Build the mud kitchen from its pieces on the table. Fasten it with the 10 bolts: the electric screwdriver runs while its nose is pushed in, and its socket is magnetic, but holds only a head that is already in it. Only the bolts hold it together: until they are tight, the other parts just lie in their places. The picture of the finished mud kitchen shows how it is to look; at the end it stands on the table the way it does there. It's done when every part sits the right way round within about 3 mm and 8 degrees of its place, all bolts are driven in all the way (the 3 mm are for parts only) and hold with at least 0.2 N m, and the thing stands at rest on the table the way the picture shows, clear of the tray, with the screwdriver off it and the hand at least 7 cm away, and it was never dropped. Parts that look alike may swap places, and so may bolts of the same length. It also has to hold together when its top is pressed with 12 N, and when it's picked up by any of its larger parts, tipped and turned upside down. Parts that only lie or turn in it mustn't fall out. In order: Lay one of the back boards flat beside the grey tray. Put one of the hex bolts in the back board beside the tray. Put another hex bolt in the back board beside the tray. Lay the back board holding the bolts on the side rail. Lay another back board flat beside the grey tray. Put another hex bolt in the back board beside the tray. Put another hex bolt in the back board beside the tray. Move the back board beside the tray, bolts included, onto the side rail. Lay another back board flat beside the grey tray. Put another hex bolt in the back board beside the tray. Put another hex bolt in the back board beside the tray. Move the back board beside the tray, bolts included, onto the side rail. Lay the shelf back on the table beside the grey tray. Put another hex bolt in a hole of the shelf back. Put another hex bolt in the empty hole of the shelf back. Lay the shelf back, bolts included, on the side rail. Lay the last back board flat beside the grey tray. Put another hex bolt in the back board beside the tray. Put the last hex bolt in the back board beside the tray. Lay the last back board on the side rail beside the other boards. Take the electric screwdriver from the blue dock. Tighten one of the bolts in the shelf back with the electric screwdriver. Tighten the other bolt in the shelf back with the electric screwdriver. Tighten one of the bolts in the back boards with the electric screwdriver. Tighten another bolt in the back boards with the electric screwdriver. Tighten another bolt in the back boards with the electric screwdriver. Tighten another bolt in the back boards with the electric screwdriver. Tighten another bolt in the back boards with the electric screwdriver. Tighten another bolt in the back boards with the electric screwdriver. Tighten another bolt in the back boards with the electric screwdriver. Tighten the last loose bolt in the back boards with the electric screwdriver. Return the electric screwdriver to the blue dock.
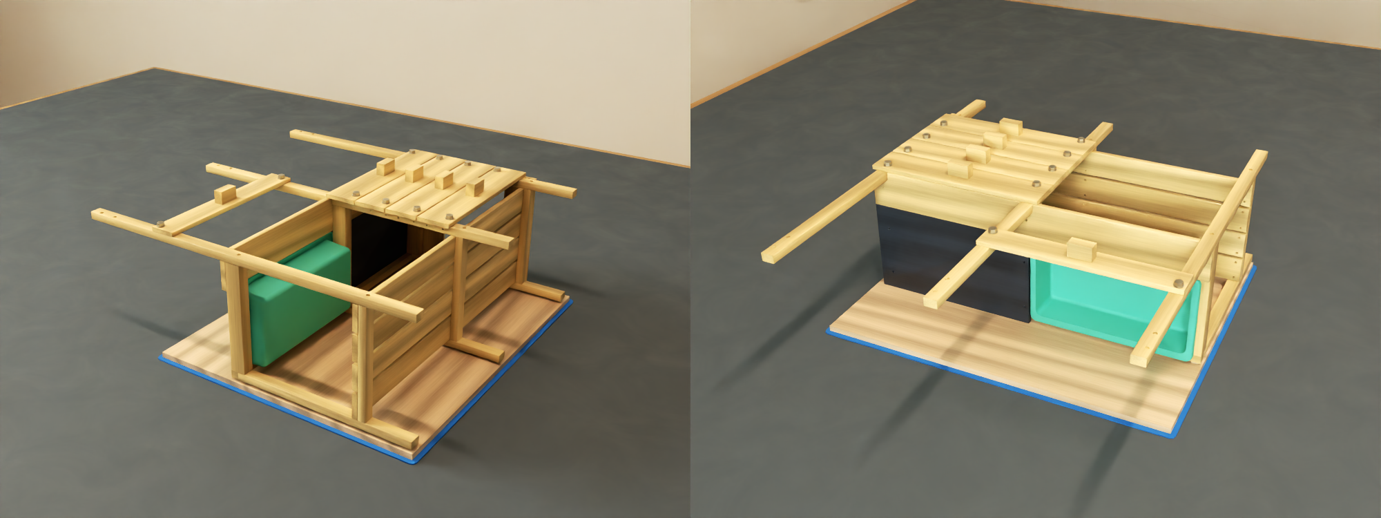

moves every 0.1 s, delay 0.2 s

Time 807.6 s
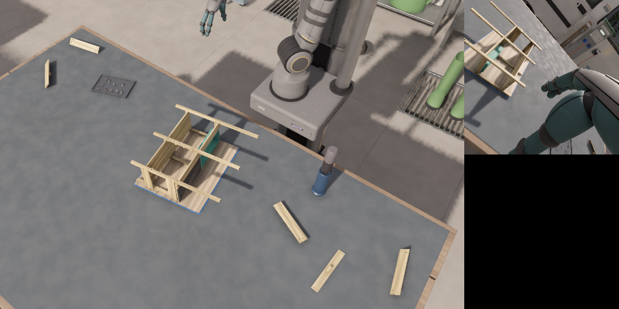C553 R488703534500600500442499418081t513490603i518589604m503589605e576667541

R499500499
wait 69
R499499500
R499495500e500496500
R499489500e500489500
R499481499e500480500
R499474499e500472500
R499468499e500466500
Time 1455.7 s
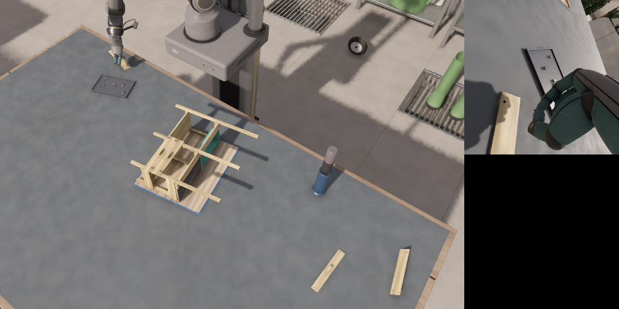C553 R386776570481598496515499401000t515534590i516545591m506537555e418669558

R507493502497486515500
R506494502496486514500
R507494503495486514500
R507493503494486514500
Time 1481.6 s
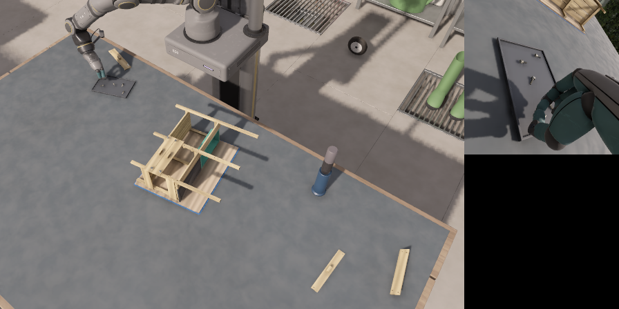C553 R373780551508600503545499411000t515534590i516545591m506537555e414686552

R493493524500518500500
R493496524500520500500
R494498525500520500500
R494499525500520500500
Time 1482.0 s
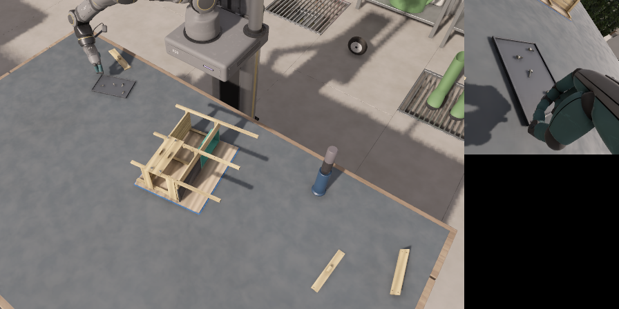C553 R370777558509600502528499404000t515534590i516545591m506537555e413684555

R494499525500519500500t501502499
R495500525500519500500
R496501524501519500500
R497502524501519500500
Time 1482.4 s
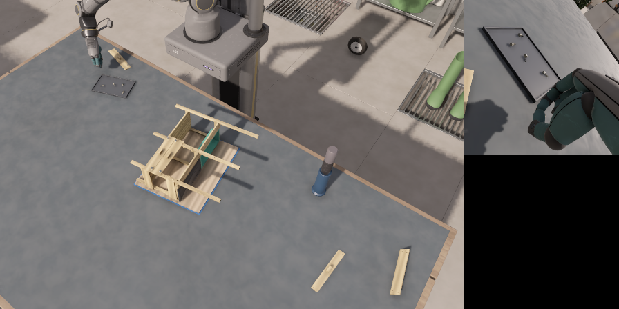C553 R368777568509600499503499400000t515534590i516545591m506537555e412682560

R497504524500520500500
R498506525500519500500
R498508523500518500500
R499509520500515500500
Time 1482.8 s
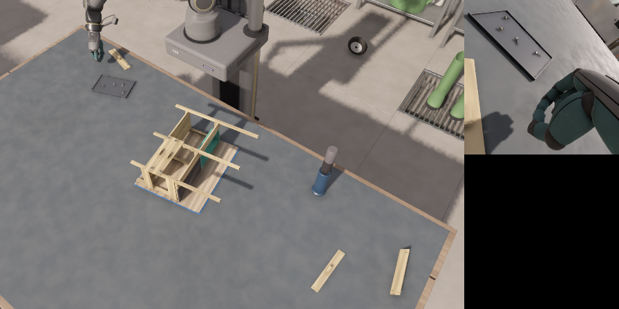C553 R366777577509600498478500402000t515534590i516545591m506537555e412681565

R499509513500510500500t500502499
R500509507500506500500
R499507502
R500506500
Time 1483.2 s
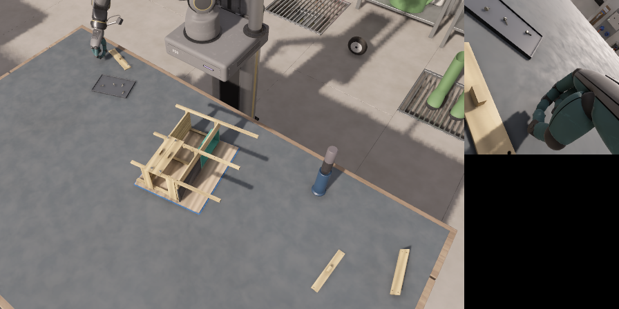C553 R366781584508600496460499408000t515534590i516545591m506537555e411683569

hold
hold
R500500500
hold
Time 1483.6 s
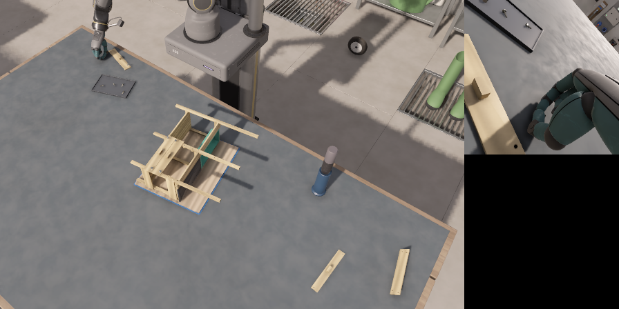C553 R366783585508600495458499409000t515534590i516545591m506537555e410684569

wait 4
Rt500501500i500499500
Rt500499500i500501500
Rt500498500i500502500
Rt500497500i500503500
Rt500497500i499504500m500500502
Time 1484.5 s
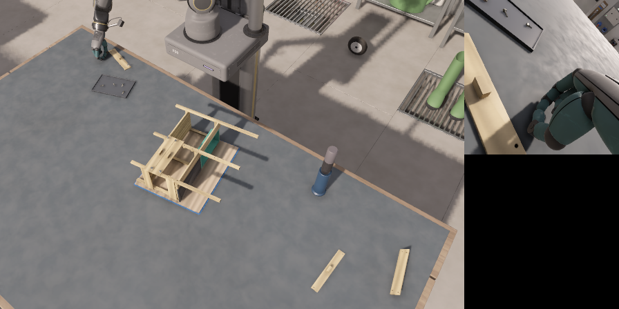C553 R366783585508600495458499409000t515534590i516545591m506537555e410684569

Rt500497500m500499504
Rm500500505
Rm500500502
R499500500m500500502
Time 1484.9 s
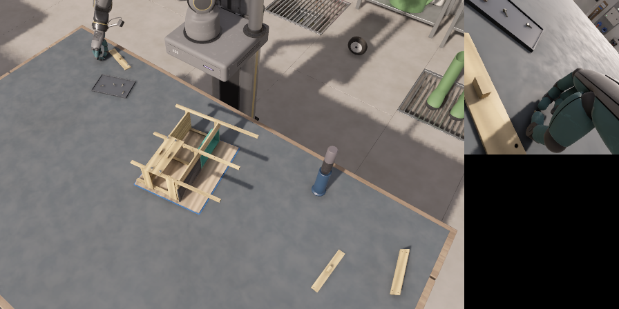C553 R366783585508600495458499409000t515530590i515549591m506537558e410684569

R498500501m500500502
hold
R499501501m500500502
R500502500
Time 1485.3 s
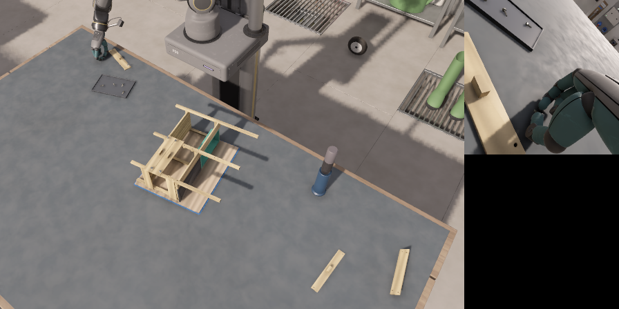C553 R366783585508600495458499409001t515529590i515550591m506537560e410685570

R500503500
hold
hold
Rt500500501
Ri500500501
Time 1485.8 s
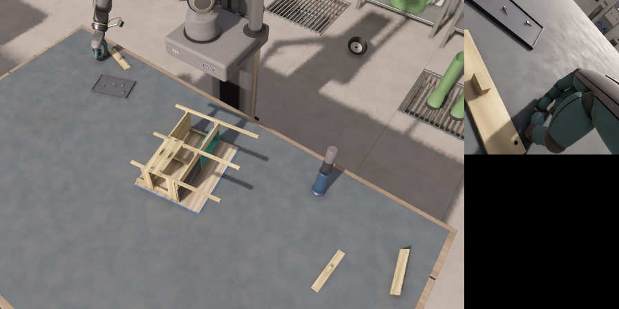C553 R365784586508600495458499409001t515529590i515550591m506537562e410685570

hold
Rt500499501
Rt500502499i500498499
Rt500504498i501496498m500500498
Rt500506497i501494497m500500497
hold
Rm500500497
Rt500503500i500498500m500500497
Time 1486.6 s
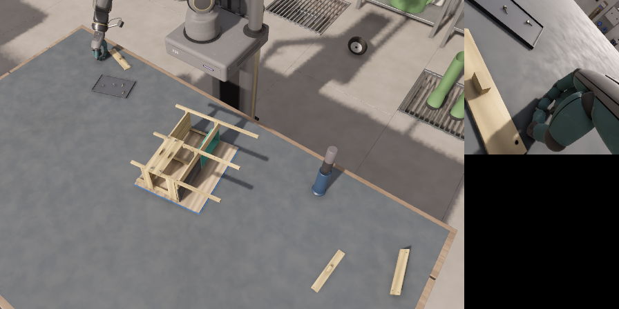C553 R365784586508600495458499409000t515533588i516546589m506537560e410685570

hold
Ri500497499m500500497
Rt501504499
Ri501496499m500500498
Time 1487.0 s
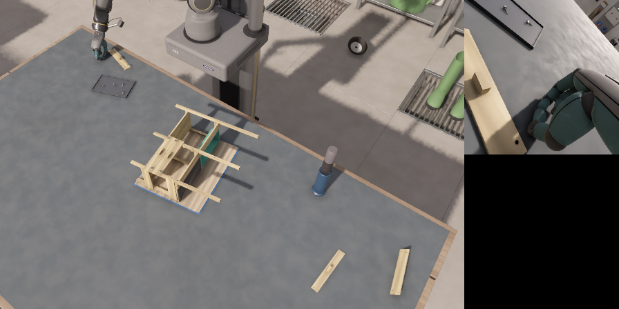C553 R365784586508600495458499409000t515534589i516545590m506537557e410685570

Rm500500498
hold
Rm500501498
Rt500504498
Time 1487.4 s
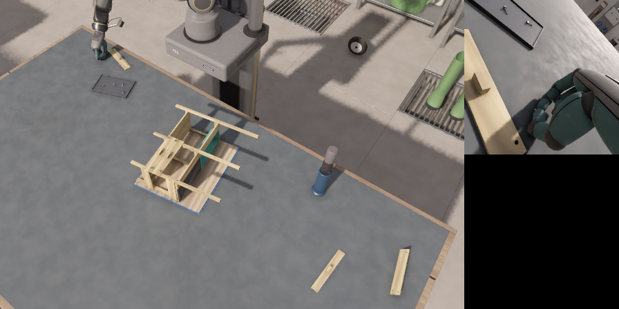C553 R365784586508600495458499409000t515534589i516545590m506537554e410685570

R500500499t500503499i500497499
R500499499i500498499
R499496499t500502499
R499494500500499501500m500500501
R500493501500495504500
R502493502500492507500
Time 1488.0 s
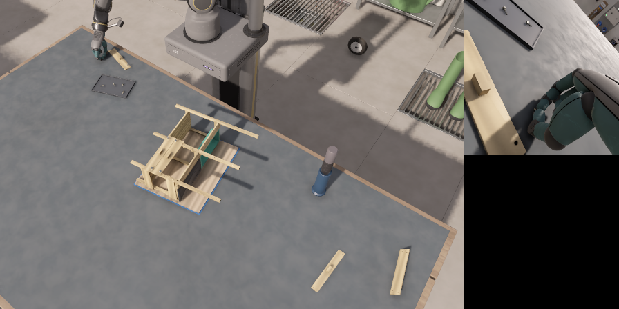C553 R365783585508600495458499409000t515534589i516545591m506538552e410685570

R504493503499488510500m500500501
R505493504499486512500
R504493504499485514500m500499501
R504492503499484514500t500501500i500499499
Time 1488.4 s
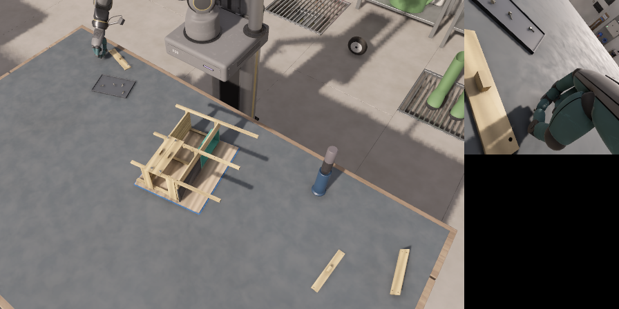C553 R365781586501600495466496406000t515534589i516545591m506538554e410683571

R505492503498484514500m500500501
R505492503498484514500t500502500i500498499
R504493504498484514500
R504494504499484514500
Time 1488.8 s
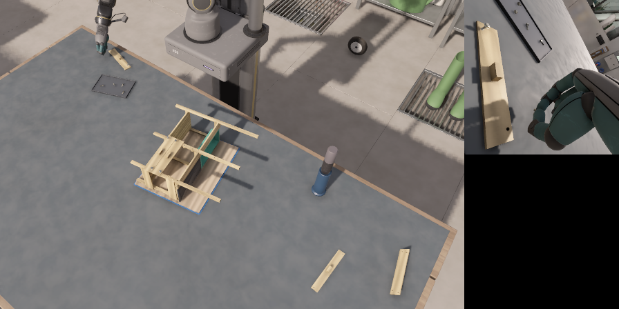C553 R366778588484598492487490401000t515534589i516545591m506537555e411681573

R504494505499484513500
R505494504499484513500
R505494504499484514500
R505494503498484514500
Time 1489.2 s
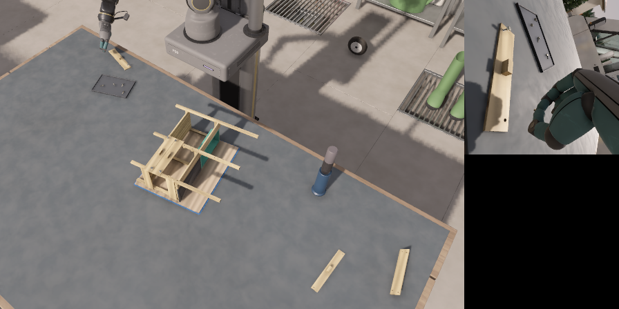C553 R367775589469594485509487401000t515535590i516545591m506537555e411680576

R505494504498484514500
R505494505499484514500
R504494505499484514500
R503494504499484514500
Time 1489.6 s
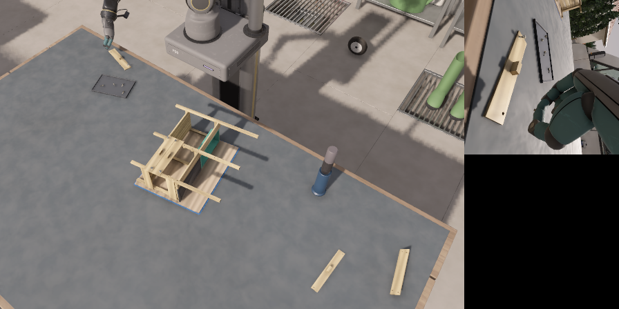C553 R369773590457587475531488406000t515535590i516545591m506537555e411680579

R503494504498484514500
R503494504499485513500
R502495504499487511500
R502497502499491508500
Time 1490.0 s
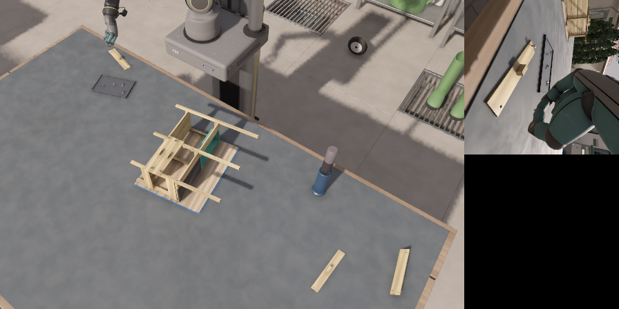C553 R370770591448577463552494414000t515535590i516545591m506537555e411681582

R501498501499495505500i500497498
R500499500500498502500
hold
R500500499
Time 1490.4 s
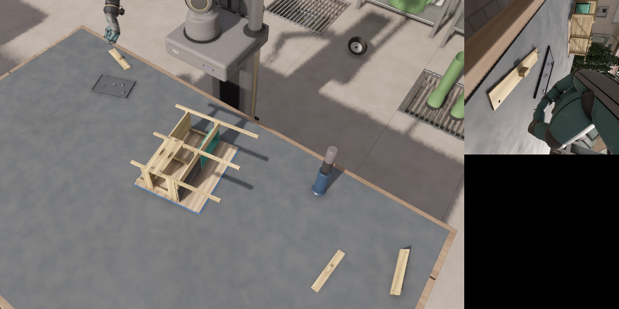C553 R371769592445571455562499422000t515535590i516545591m506537555e411682584

hold
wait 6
R500503500
R499508500
R499514500
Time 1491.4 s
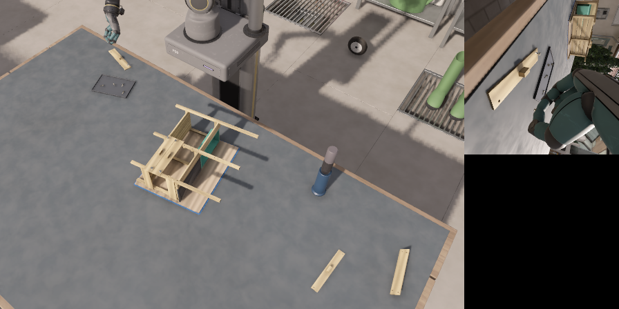C553 R371769592445571455563500422000t515535590i516545591m506537555e411682584

R500518500
R501521500
R501521500
R500517501
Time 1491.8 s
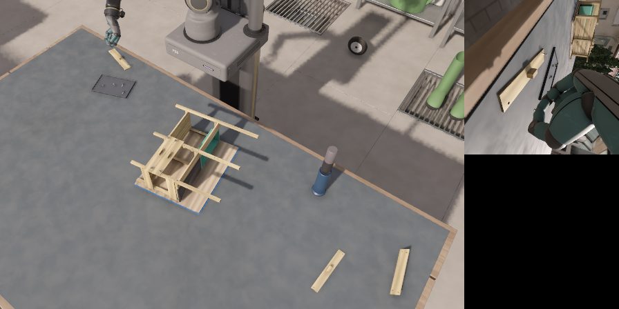C553 R371773593445571455563499422000t515535590i516545591m506537555e410685585

R500511501
hold
R500502500
hold
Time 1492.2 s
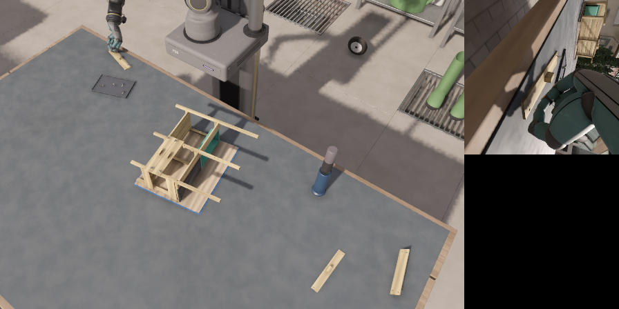C553 R371780593445570455563499422000t515535590i516545591m506537555e410690587

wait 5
Ri501497498
R500500499
R499500499
R499501499
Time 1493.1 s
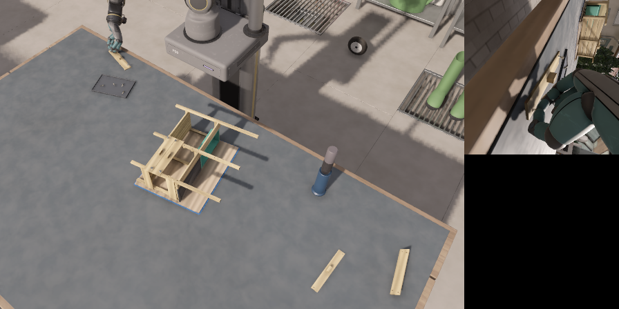C553 R371780593445571455563500422000t515535590i516545591m506537555e410691587

R499502500
hold
hold
R499500499
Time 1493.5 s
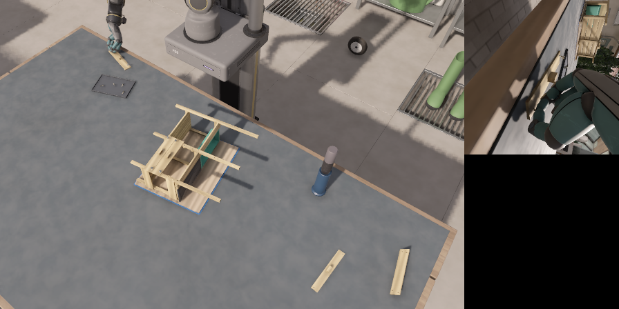C553 R370781593445571455563500422000t515535590i516545591m506537555e409691587

R499500498
hold
R500499498
R500499498
